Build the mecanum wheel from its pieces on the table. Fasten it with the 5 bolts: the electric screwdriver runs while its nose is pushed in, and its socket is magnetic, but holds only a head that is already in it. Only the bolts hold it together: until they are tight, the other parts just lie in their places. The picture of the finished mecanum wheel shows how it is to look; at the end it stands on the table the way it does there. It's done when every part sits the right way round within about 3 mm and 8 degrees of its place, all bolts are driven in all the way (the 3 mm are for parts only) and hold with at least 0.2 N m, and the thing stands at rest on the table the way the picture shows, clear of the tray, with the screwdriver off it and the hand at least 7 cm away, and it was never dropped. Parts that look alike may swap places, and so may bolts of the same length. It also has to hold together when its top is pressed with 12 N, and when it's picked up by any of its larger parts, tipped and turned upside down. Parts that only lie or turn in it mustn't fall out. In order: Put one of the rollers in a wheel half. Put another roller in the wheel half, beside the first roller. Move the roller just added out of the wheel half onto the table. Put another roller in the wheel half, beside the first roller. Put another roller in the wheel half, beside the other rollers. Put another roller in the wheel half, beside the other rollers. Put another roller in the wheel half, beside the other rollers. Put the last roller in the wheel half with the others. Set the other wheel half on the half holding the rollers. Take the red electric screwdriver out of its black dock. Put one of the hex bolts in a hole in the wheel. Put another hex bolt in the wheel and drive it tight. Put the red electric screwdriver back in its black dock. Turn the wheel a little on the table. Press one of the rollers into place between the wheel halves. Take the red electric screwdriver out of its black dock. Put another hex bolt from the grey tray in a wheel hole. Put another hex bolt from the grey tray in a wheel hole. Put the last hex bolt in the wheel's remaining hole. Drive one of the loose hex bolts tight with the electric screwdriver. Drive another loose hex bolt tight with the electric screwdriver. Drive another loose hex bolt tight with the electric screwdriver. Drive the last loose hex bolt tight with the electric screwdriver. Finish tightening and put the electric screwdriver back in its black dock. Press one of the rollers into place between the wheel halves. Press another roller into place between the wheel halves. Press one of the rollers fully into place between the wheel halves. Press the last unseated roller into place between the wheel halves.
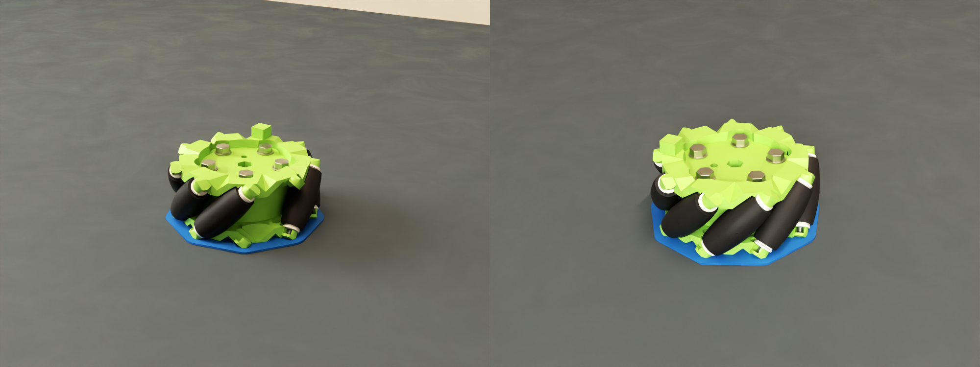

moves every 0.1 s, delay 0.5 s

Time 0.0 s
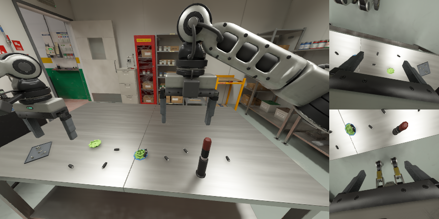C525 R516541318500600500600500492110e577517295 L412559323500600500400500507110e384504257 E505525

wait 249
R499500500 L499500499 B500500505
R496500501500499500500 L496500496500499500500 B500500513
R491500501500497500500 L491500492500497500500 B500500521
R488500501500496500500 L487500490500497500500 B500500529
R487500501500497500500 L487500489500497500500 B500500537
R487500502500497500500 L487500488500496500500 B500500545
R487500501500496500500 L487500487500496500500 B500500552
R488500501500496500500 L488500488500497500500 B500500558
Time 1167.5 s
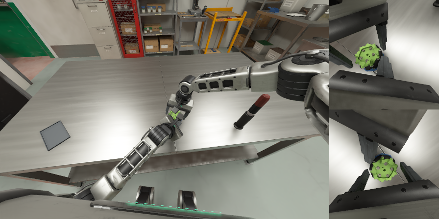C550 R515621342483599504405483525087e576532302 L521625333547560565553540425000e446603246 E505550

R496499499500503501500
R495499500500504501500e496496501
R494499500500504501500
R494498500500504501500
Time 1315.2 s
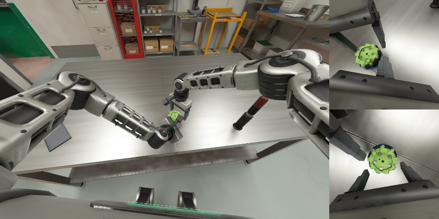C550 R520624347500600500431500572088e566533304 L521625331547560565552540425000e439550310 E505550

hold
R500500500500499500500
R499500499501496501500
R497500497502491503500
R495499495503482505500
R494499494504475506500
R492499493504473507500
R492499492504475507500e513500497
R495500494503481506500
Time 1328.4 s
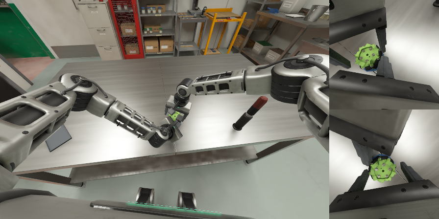C550 R514624342485599506407484534089e574535303 L521628333547560565552540425000e439551310 E505550

R493497500500503502500e497496501
R494497499
R496498499
R496498499
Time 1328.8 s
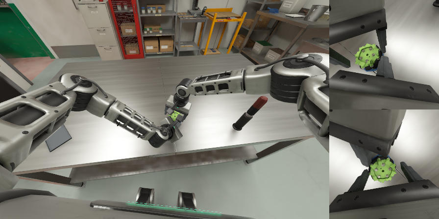C550 R514624342485599507409484538089e573534303 L521628333547560565552540425000e439551310 E505550

R496498500500500501500
hold
hold
hold
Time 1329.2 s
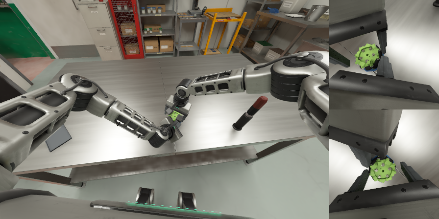C550 R514625342486599507410484541090e573534303 L521628333547560565552540425000e439551310 E505550

hold
hold
hold
L502501501
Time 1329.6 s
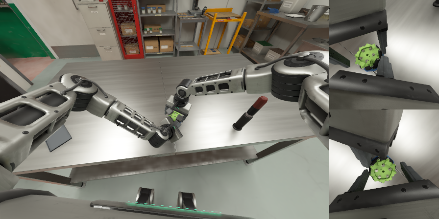C550 R514624342485599507410484541089e573534303 L521628333547560565552540425000e439551310 E505550

hold
L503500502
L504500502
L504499502
L504499504
L504499504
L505499503
L506499504
L505500505
L505501506
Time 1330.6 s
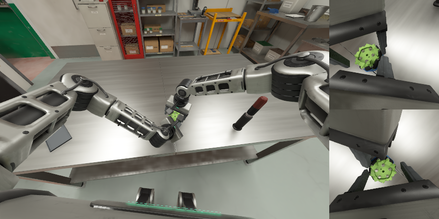C550 R514624342485599507410484541089e573534303 L522628333546561565552540425000e440551310 E505550

L506502505
L505502505
L503502504
L502502503
L501502502
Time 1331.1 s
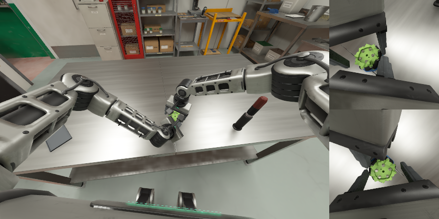C550 R514624342486599507410484541089e573534303 L522628333546561565552540425000e440551310 E505550

hold
hold
hold
hold
hold
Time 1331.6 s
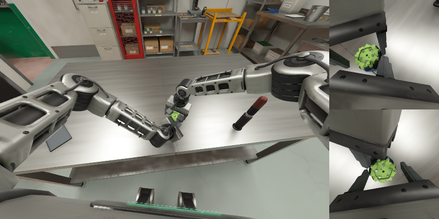C550 R514624342485599507410484541089e573534303 L522628333546560565553540425000e440551310 E505550

hold
hold
hold
hold
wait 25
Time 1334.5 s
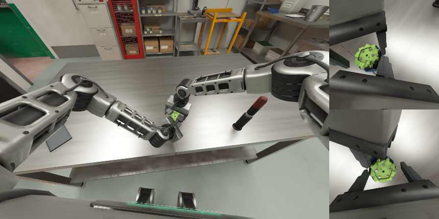C550 R514624342485599507410484541089e573534303 L522628333547560565552540425000e440551310 E505550

hold
L501501502
L502501502
L502500503
L502500505
L503500505
L504500504
L504500505
L504501506
L505501506
L505502506
L504502505
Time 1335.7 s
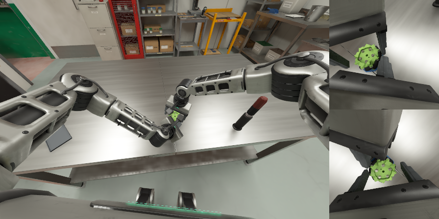C550 R514624342485599507410484541089e573534303 L522628333547561564552540425000e440551310 E505550

L503502503
L501502503
L501502502
hold
L501502502
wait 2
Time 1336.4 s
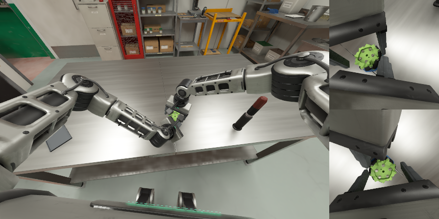C550 R514624342485599507410484541089e573534303 L522628333546561565553540425000e440551310 E505550

hold
hold
hold
hold
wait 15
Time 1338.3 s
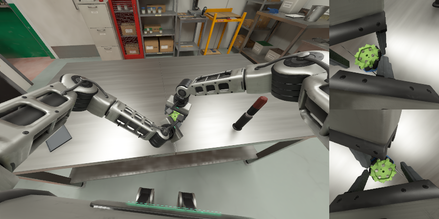C550 R514624342485599507410484541089e573534303 L522628333547560565552540425000e440552310 E505550

hold
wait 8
R497499501
R498499501500499501500
R499500501
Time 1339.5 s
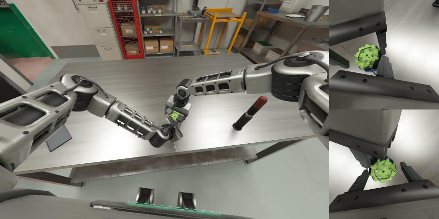C550 R514624342485599507410484541089e573534303 L522628333547560565552540425000e440552310 E505550

R500500502
R501500502
R502500502
R502500501 L500502502
R502500500 L499502503
R502500500 L498503503
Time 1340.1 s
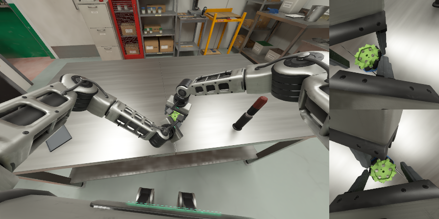C550 R514624342485599507410484541089e573534303 L522628333547560565552540425000e440552310 E505550

R503500500 L498503504
L499503504
R501501500 L500504504
hold
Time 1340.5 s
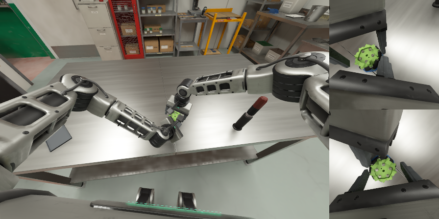C550 R514624342485599507410483541088e574534303 L522628333547560565552540425000e440552310 E505550

hold
hold
L501504503
R500500500
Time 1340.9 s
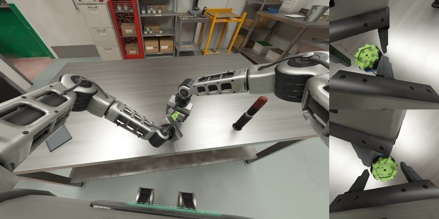C550 R515624342484599507410483541088e575534303 L522628333548560565552540425000e439552310 E505550

L500504504
hold
L500503503
L501502502
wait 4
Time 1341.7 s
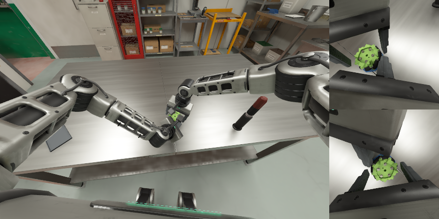C550 R515624342484599507410483541088e575534303 L522628333547560565552540425000e440552310 E505550

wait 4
L500502502
hold
L500501501
hold
L499501500
L499500500
L498499499
L498498497
L499497495
L499495494
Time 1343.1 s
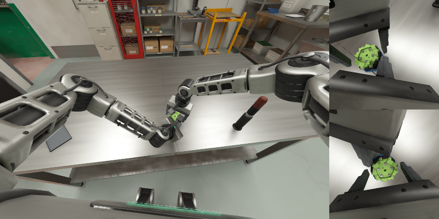C550 R515624342484599507410483541088e575534302 L522628333547560565552540425000e439552310 E505550

L499494492
L498493490
L497491488
L497488487
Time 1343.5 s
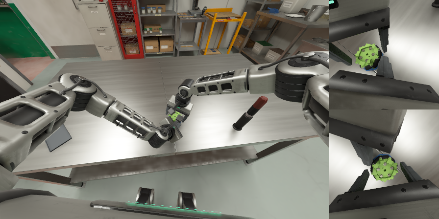C550 R515624342484599507410483541088e575534302 L521627332547560565552540425000e439551310 E505550

L497487485
L497488486
L498493492
hold
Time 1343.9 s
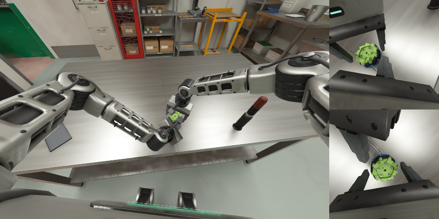C550 R515624342484599507410483541088e575533302 L520624328547560565552540425000e438550310 E505550

L500500500
hold
hold
hold
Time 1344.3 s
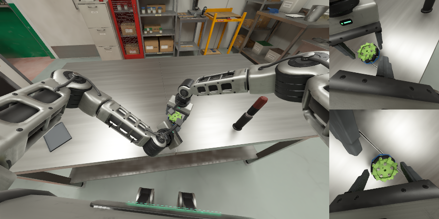C550 R515624342484599507410483541088e575534302 L519619322547560565552540425000e436549310 E505550

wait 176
L500499499
L498495498
L496490495
L491485492499500501500
R500499500 L485482489497499502514
R500497500 L476480488494498504507
R500493501 L468482487490498506509
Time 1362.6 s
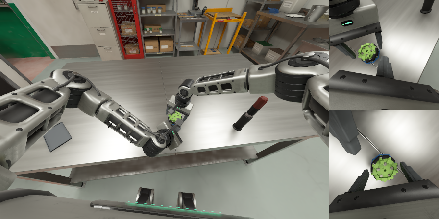C550 R515624342484599507410483541088e575534302 L519618321547560565552540425000e436548310 E505550

R501488501 L460487488487497507500
R502486501500503500504 L455491489485497509506
R504486501499509499500 L452493490485497510500
R508489502499516498500 L451493490484496510505e458473480
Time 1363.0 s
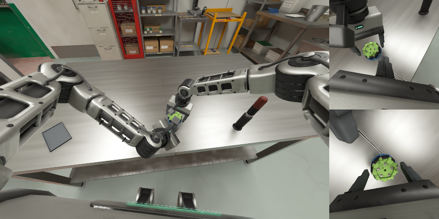C550 R515624342484599507410483541088e575533302 L512611317544564562552538423004e430542311 E505550

R512494502498524497500e498488500 L452493490483496510500e455484474
R515498502496530496507 L454492490483496510505e457488471
R516500503495534496500 L453492489484496510500e460490469
R517503503495535496503 L451491489484497510505
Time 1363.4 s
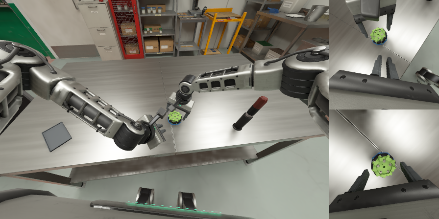C550 R516619342485599507412483544088e576531302 L496606313535578551551530419014e420531308 E505550

R516504503495535497500 L451491489484497510500
R514507502495532498500 L455491489484496510504e475495470
R512508502496526498500e497503501 L460493490485497509500
R509508501497519499500 L466494492488498507500e482509478
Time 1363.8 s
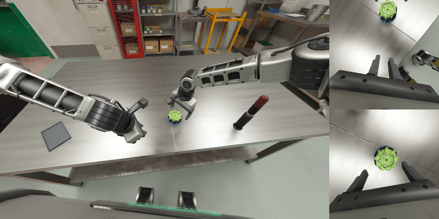C550 R521615343493599507433489574095e576525302 L476601308521592532553517417024e402521298 E505550

R504507501499512500500 L476496495492498505500
R502508500499506500505 L485499496495498503500
L494498499498499502500
L498500500499500501504
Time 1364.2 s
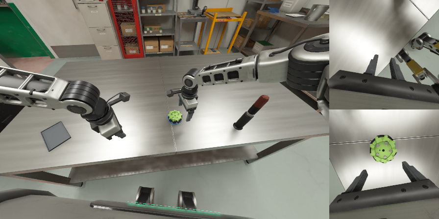C550 R528618344500600501480499598098e575526302 L455598303505600508555504417033e386517282 E505550

R500500500500499500497
R500500500 L500500500500500500497
L500500500
hold
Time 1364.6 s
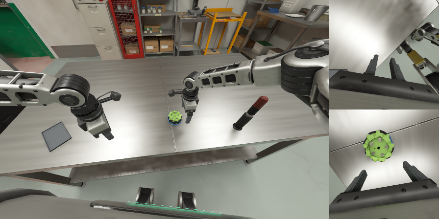C550 R530621345500600500492500600103e575528302 L448597301501600500557500418033e383521277 E505550

hold
hold
hold
hold
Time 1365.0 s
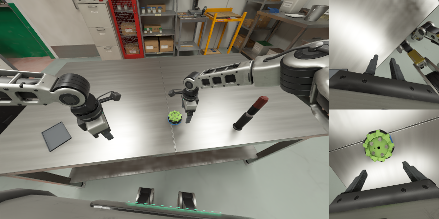C550 R530621345500600500491500600100e575529303 L447597301500600500557500418033e383521277 E505550

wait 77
L503501501501500500500
L507502502503501499496
L515505505506501497500
L525508508508502494492
L534511510511503493500
L540513513514503492496
L544513514515503491500
L545513514516503490495
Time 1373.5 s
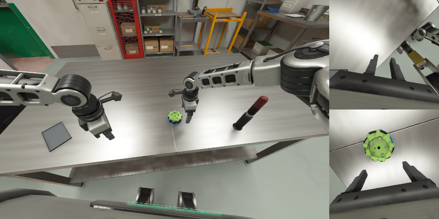C550 R530621345500600500491500600100e575529302 L449597302501600502556501417032e383521278 E505550

L545513514516503490500
L545513513516503490495
L546513512516504490500
L546513512516504490500
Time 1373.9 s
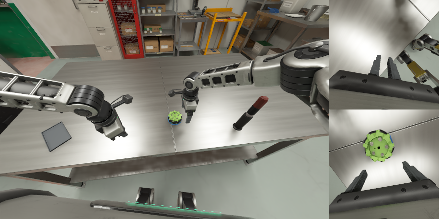C550 R530621345500600500491500600100e575529303 L462602306510598517554509416020e390523287 E505550

L545513513516503490500
L544513513516503490490
L540511511515503491500
L535509509513503492500
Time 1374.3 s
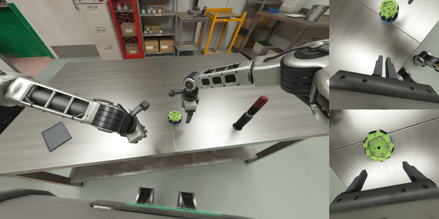C550 R530621345500600500491500600100e575529303 L481608312524589538552521417010e401532298 E505550

L527506507510502494500
L518504505507501496500
L509502503504501498500
L503502502
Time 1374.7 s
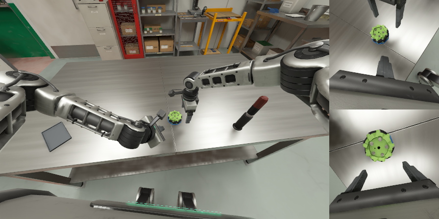C550 R530621345500600500491500600100e575529302 L503614318540572557551534421000e418550304 E505550

hold
L500500500
hold
hold
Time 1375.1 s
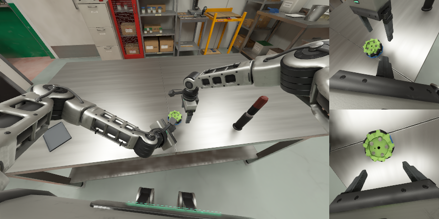C550 R530621345500600500491500600100e575529302 L513616320546561564552539424000e423556304 E505550

hold
hold
hold
hold
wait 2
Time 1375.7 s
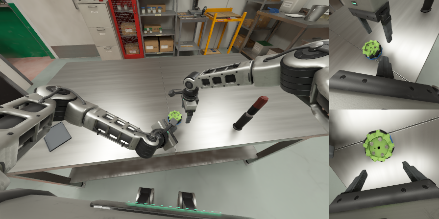C550 R530621345500600500491500600100e575529302 L514616320547560564552540425000e424557304 E505550

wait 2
R500498500
R499495500501498500503
R497493499501492500500
R495491499502485500493
R491492499503477501500e500493500
R488495500504469502492
R487498498505464502500
R486499498505463503497
R485498498504462504500e502502499
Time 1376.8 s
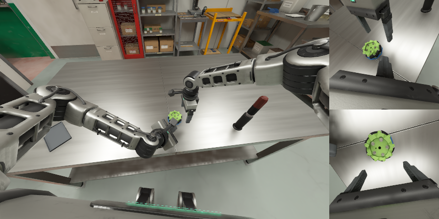C550 R529620344500600501486499599103e575528302 L514616320547560564552540425000e424557304 E505550

R486499498503462504500 Le501500502
R487501497503466504500
R489504497502472504500
R492510497501480502500
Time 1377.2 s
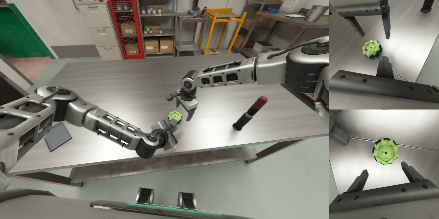C550 R525618344496600506446493584094e576527302 L514617320547560564552540425000e424557304 E505550

R495511499501488501503
R497510500501494501500
R499508500500498501495
R500505501
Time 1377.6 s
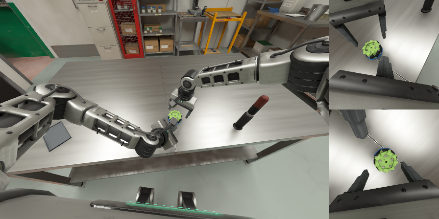C550 R519616343487599506411485544091e577527302 L514616321547560565552540425000e424556305 E505550

hold
hold
hold
hold
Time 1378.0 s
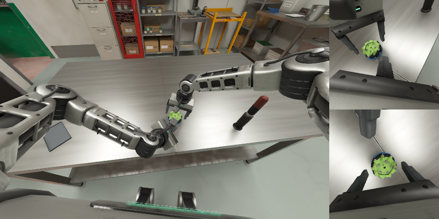C550 R516621342483599504404483524094e576532302 L514616320547560564552540425000e424556305 E505550

R500500500
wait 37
R500501500
R500502500
R500503500
R500503500
R500503500 L501501502
R500503500 L503503505
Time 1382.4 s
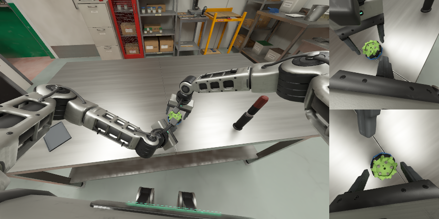C550 R516622342483598504405482524089e576533302 L514616320547560564552540425000e424556305 E505550

L506506507
L508509509
L509511511
L508511512
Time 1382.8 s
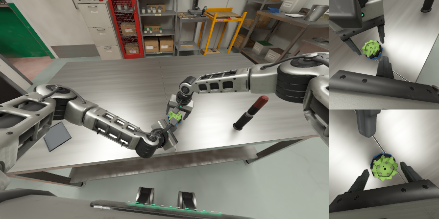C550 R516623342483598504405482524089e576534302 L514616321547560564552540425000e424556305 E505550

L507511511500499500500
L507509510
L505507507
L503504505
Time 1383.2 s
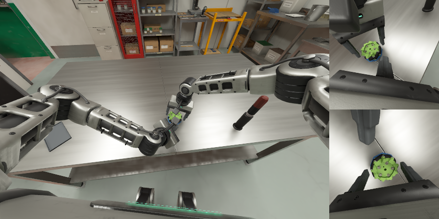C550 R516624342483598504405482524089e576534302 L516619323547560564552540425000e426557305 E505550

hold
hold
hold
hold
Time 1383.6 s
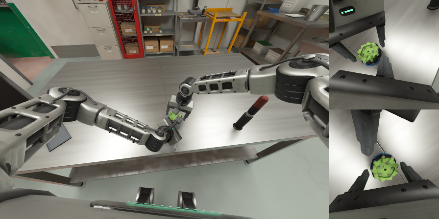C550 R516624342483598504405482524089e576534302 L519623328547560565553540425000e430559305 E505550

hold
hold
hold
hold
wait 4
